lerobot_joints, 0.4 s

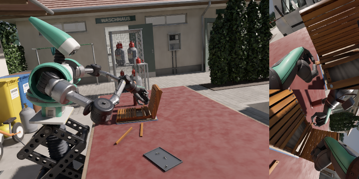R joints 67 27 -64 107 33 -71 -15, 563 3 114, 55 -29 -78, 34 93 -11, 0, tips 21 44 80, 18 46 124, 6 43 74, -10 40 66, -22 38 60. L joints 92 61 -103 105 48 -36 73, 580 187 37, 6 -30 -95, -100 -2 -6, 2, tips 18 -34 106, 18 -58 108, 7 -43 72, -10 -40 64, -21 -39 58. Torso joints 196. Base. Camera 359 -1144 481, 12 97 -22, 99 -14 -9
{"right_j1.pos": 67.1, "right_j2.pos": 27.1, "right_j3.pos": -64.2, "right_j4.pos": 107.3, "right_j5.pos": 32.8, "right_j6.pos": -71.4, "right_j7.pos": -14.9, "right_grip.pos": 0, "right_thumb_x.pos": 21.4, "right_thumb_y.pos": 44.0, "right_thumb_z.pos": 80.3, "right_index_x.pos": 17.5, "right_index_y.pos": 45.9, "right_index_z.pos": 123.9, "right_middle_x.pos": 6.4, "right_middle_y.pos": 43.2, "right_middle_z.pos": 74.3, "right_ring_x.pos": -10.2, "right_ring_y.pos": 40.1, "right_ring_z.pos": 66.3, "right_little_x.pos": -22.2, "right_little_y.pos": 38.4, "right_little_z.pos": 59.5, "left_j1.pos": 92.3, "left_j2.pos": 60.7, "left_j3.pos": -102.7, "left_j4.pos": 105.2, "left_j5.pos": 48.1, "left_j6.pos": -36.0, "left_j7.pos": 73.1, "left_grip.pos": 2, "left_thumb_x.pos": 17.7, "left_thumb_y.pos": -33.7, "left_thumb_z.pos": 106.1, "left_index_x.pos": 18.4, "left_index_y.pos": -57.6, "left_index_z.pos": 107.7, "left_middle_x.pos": 6.7, "left_middle_y.pos": -43.4, "left_middle_z.pos": 71.6, "left_ring_x.pos": -9.7, "left_ring_y.pos": -40.3, "left_ring_z.pos": 63.8, "left_little_x.pos": -20.7, "left_little_y.pos": -39.1, "left_little_z.pos": 57.6, "t1.pos": 195.9, "forward.pos": 0.0, "left.pos": 0.0, "turn_left.pos": 0.0}

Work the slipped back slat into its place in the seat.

{"right_j1.pos": 67.1, "right_j2.pos": 27.1, "right_j3.pos": -64.2, "right_j4.pos": 107.3, "right_j5.pos": 32.8, "right_j6.pos": -71.4, "right_j7.pos": -14.9, "right_grip.pos": 0, "right_thumb_x.pos": 20.5, "right_thumb_y.pos": 44.5, "right_thumb_z.pos": 80.4, "right_index_x.pos": 16.8, "right_index_y.pos": 47.3, "right_index_z.pos": 124.3, "right_middle_x.pos": 6.4, "right_middle_y.pos": 43.2, "right_middle_z.pos": 74.4, "right_ring_x.pos": -10.3, "right_ring_y.pos": 40.1, "right_ring_z.pos": 65.9, "right_little_x.pos": -22.2, "right_little_y.pos": 38.3, "right_little_z.pos": 59.5, "left_j1.pos": 92.2, "left_j2.pos": 60.7, "left_j3.pos": -102.7, "left_j4.pos": 105.2, "left_j5.pos": 48.1, "left_j6.pos": -36.0, "left_j7.pos": 73.2, "left_grip.pos": 0, "left_thumb_x.pos": 18.2, "left_thumb_y.pos": -38.2, "left_thumb_z.pos": 103.8, "left_index_x.pos": 19.4, "left_index_y.pos": -52.7, "left_index_z.pos": 105.7, "left_middle_x.pos": 6.8, "left_middle_y.pos": -43.4, "left_middle_z.pos": 67.0, "left_ring_x.pos": -9.7, "left_ring_y.pos": -40.2, "left_ring_z.pos": 59.1, "left_little_x.pos": -20.7, "left_little_y.pos": -39.4, "left_little_z.pos": 54.7, "t1.pos": 195.9, "forward.pos": 0.0, "left.pos": 0.0, "turn_left.pos": 0.0}
